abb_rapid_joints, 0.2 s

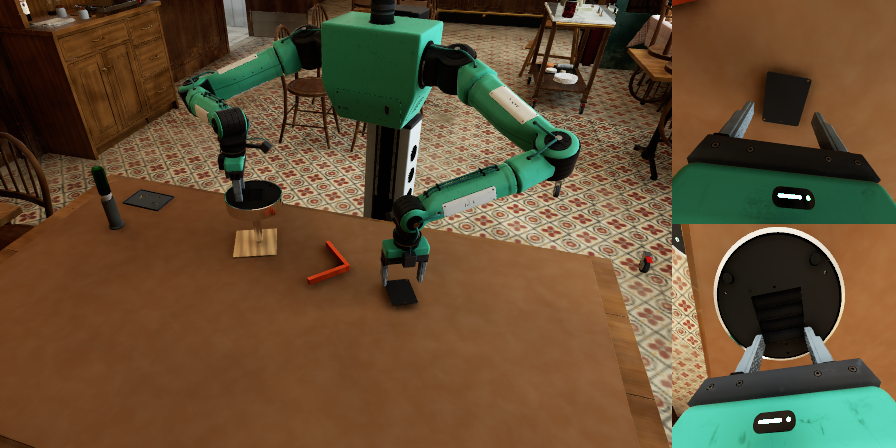R joints 66 42 -70 106 -106 98 116, 561 -194 195, 0 0 -100, 83 56 0, 59. L joints 67 56 -92 103 72 -73 -92, 538 310 61, 0 0 -100, -61 79 0, 86. Torso joints 678. Base. Camera 1378 573 864, -71 -39 -59, -48 88 0
T_ROB_R: MoveAbsJ [66.3,41.8,-70.2,106.2,-106.2,97.5,115.7], vmax, fine, tool0;
T_ROB_R: g_MoveTo 59.0;
T_ROB_L: MoveAbsJ [67.2,55.5,-91.6,103.0,72.1,-73.3,-91.9], vmax, fine, tool0;
T_ROB_L: g_MoveTo 86.0;
Set_torso [677.9];
Set_base [0.0,0.0,0.0];

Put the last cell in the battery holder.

T_ROB_R: MoveAbsJ [66.3,41.8,-70.4,106.3,-106.4,97.6,115.7], vmax, fine, tool0;
T_ROB_R: g_MoveTo 49.3;
Set_base [0.1,0.3,0.0];
